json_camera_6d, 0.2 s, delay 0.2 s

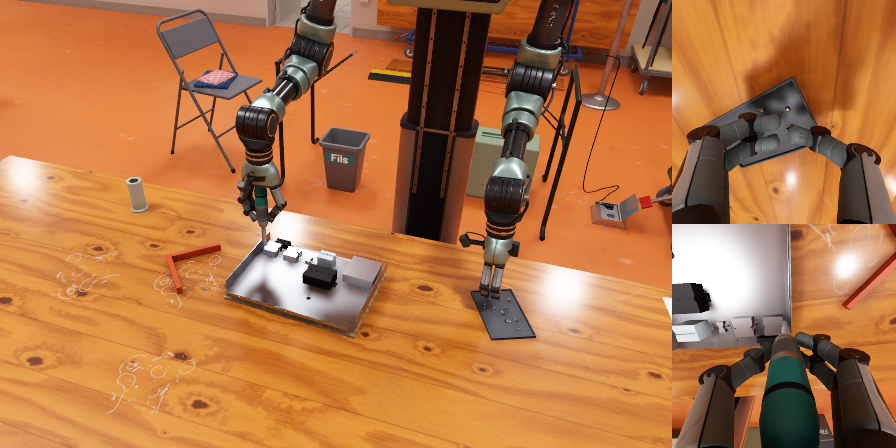R -170 -21 1269, -2 82 58, -93 -23 29, 19, tips 0 -18 145, 12 19 146, -12 17 146. L 349 150 1197, 4 89 46, 45 -43 78, 7, tips 0 13 129, 12 -11 130, -12 -11 131. Base. Camera 827, 2 -82 -57
{"right": {"position": [-0.170, -0.021, 1.269], "rotation": [-0.369, 0.533, -0.761, -0.929, -0.226, 0.292], "gripper": 0.019, "thumb": [0.000, -0.018, 0.145], "index": [0.012, 0.019, 0.146], "middle": [-0.012, 0.017, 0.146]}, "left": {"position": [0.349, 0.150, 1.197], "rotation": [-0.892, -0.178, 0.415, 0.450, -0.428, 0.783], "gripper": 0.007, "thumb": [0.000, 0.013, 0.129], "index": [0.012, -0.011, 0.130], "middle": [-0.012, -0.011, 0.131]}, "base": [0.000, 0.000, 0.000]}

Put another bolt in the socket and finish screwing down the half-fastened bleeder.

{"right": {"position": [-0.170, -0.029, 1.264], "rotation": [-0.369, 0.534, -0.761, -0.929, -0.225, 0.294], "gripper": 0.004, "thumb": [0.000, 0.007, 0.132], "index": [0.012, -0.005, 0.135], "middle": [-0.012, 0.000, 0.140]}, "left": {"position": [0.348, 0.150, 1.197], "rotation": [-0.892, -0.178, 0.416, 0.451, -0.429, 0.783], "gripper": 0.007, "thumb": [0.000, 0.012, 0.129], "index": [0.012, -0.011, 0.130], "middle": [-0.012, -0.011, 0.131]}, "base": [0.000, 0.000, 0.000]}
